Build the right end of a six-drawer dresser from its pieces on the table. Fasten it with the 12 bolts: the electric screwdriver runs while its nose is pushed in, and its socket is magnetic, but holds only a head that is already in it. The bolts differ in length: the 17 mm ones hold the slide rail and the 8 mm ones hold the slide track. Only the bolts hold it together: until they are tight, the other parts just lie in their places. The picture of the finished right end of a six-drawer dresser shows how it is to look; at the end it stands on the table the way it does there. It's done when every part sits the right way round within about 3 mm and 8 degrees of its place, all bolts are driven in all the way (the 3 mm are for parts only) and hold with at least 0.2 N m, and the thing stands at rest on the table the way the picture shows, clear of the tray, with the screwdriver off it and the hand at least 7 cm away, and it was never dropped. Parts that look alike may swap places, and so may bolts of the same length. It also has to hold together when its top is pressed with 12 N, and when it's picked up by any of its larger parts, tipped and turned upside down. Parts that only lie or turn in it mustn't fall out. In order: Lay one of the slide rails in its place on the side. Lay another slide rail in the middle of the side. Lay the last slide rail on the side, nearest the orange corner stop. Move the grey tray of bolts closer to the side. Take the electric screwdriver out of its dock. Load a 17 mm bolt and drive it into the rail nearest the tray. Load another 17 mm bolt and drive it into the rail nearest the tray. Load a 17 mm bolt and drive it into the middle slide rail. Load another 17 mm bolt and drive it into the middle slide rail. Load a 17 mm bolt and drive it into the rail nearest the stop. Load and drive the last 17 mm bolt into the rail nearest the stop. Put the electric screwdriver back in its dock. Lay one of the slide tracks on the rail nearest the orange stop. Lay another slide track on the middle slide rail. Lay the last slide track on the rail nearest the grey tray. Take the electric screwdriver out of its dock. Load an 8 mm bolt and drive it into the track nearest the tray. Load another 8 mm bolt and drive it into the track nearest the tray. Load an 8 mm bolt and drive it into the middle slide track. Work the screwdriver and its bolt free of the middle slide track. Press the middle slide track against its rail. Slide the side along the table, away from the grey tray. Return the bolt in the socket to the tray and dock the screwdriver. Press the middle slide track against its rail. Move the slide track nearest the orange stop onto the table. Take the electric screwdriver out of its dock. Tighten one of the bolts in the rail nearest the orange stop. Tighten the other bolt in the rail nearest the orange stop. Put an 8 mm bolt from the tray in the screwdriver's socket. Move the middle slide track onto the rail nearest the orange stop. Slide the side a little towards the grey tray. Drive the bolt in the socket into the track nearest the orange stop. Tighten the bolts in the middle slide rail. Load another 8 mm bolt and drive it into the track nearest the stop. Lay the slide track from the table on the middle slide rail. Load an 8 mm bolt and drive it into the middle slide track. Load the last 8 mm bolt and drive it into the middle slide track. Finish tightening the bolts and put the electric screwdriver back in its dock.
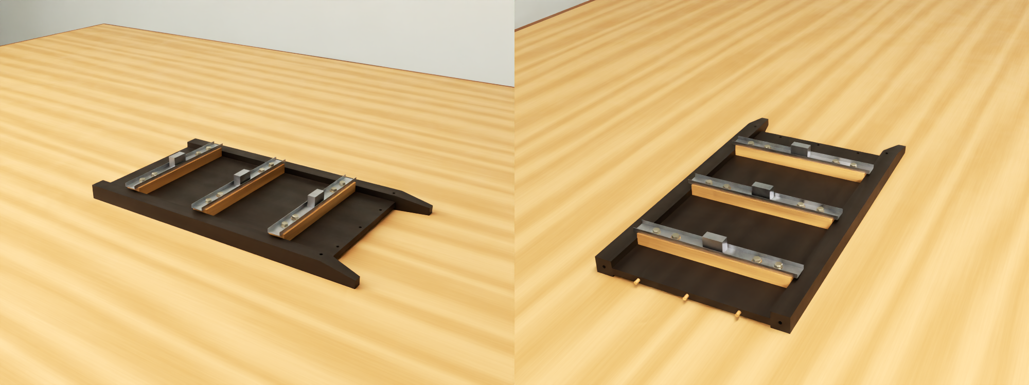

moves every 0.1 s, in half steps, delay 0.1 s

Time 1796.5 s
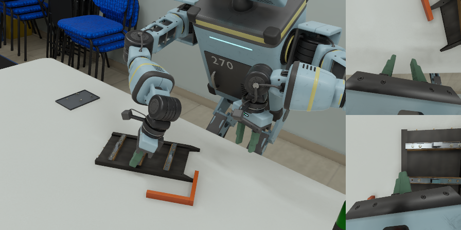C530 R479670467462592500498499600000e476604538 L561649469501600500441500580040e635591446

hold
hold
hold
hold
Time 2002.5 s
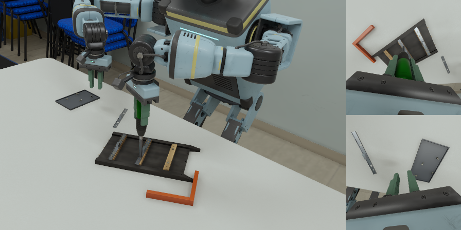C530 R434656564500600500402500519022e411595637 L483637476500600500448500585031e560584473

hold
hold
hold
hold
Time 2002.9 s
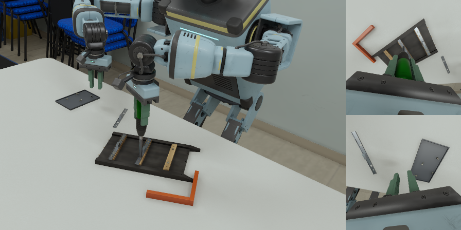C530 R434656564500600500402500519022e411595637 L483637476500600500448500585031e560584473

hold
hold
hold
hold
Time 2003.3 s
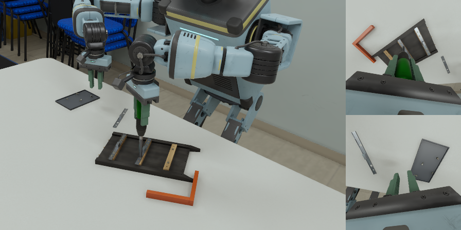C530 R434656564500600500402500519022e411595637 L483637476500600500448500585031e560584473

hold
L499500498
hold
L497498500
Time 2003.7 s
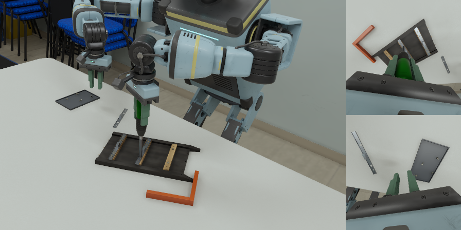C530 R434656564500600500402500519022e411595637 L483637476500600500448500585031e560584473

L497498500e498492501
hold
hold
hold
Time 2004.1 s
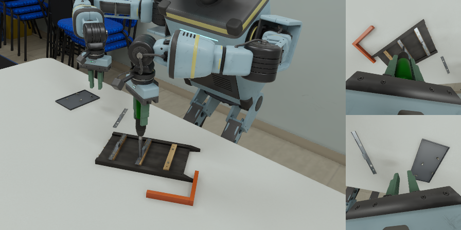C530 R434656564500600500402500519022e411595637 L483637476500600500448500585031e560583473

hold
hold
hold
hold
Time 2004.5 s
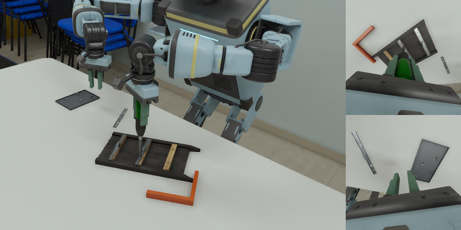C530 R434656564500600500402500519022e411595637 L483637476500600500448500585031e560583473

hold
hold
hold
hold
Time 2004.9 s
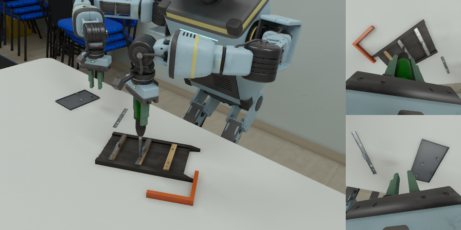C530 R434656564500600500402500519022e411595637 L483637476500600500448500585031e560583473

hold
hold
hold
hold
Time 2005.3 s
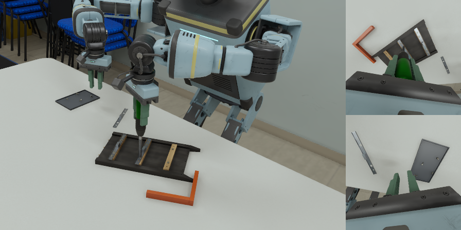C530 R434656564500600500402500519022e411595637 L483637476500600500448500585031e560583473

hold
hold
hold
hold
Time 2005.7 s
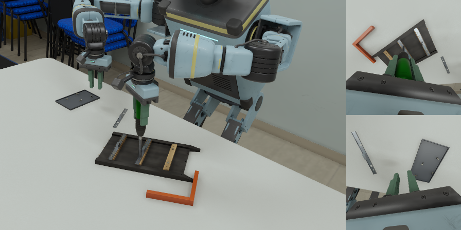C530 R434656564500600500402500519022e411595637 L483637476500600500448500585031e560583473

hold
hold
hold
hold
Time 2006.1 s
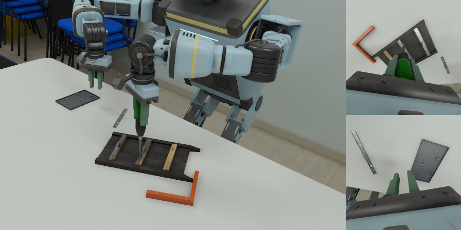C530 R434656564500600500402500519022e411595637 L483637476500600500448500585031e560583473

hold
hold
hold
hold
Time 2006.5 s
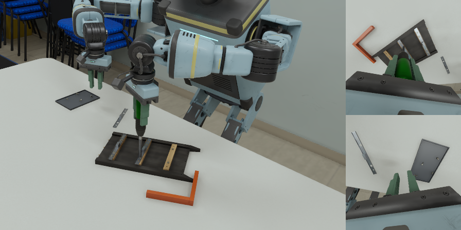C530 R434656564500600500402500519022e411595637 L483637476500600500448500585031e560583473

hold
hold
hold
hold
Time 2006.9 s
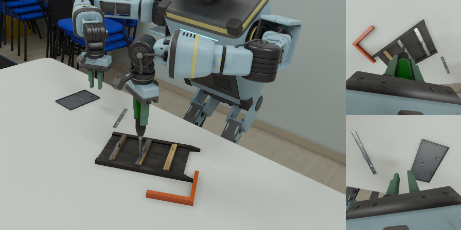C530 R434656564500600500402500519022e411595637 L483637476500600500448500585031e560583473

hold
hold
hold
hold
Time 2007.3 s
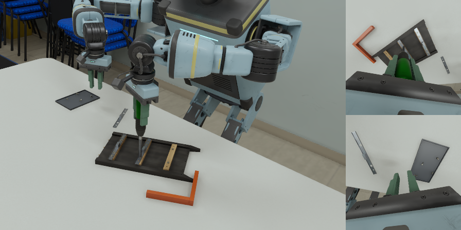C530 R434656564500600500402500519022e411595637 L483637476500600500448500585031e560583473

hold
hold
hold
hold
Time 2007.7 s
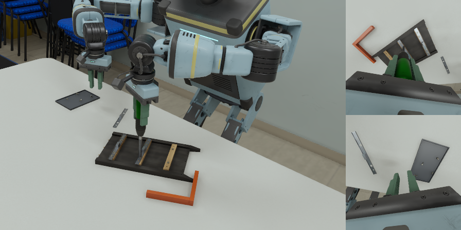C530 R434656564500600500402500519022e411595637 L483637476500600500448500585031e560583473

hold
hold
hold
hold
